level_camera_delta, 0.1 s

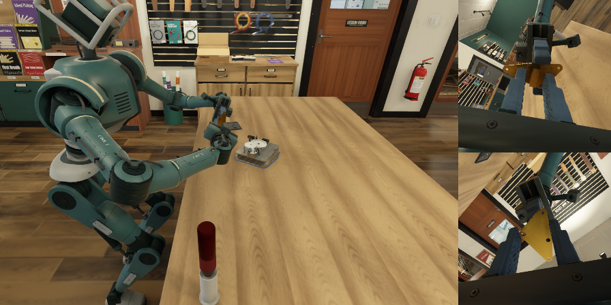R -26 404 909, -2 -1 100, -87 -50 -2, 37. L -26 393 942, 2 2 -100, -33 94 1, 22. Base. Camera 605, 1 50 87, 100 -1 0

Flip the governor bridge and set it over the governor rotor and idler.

R500500500500500500463 L501500495500500500500 B500500500
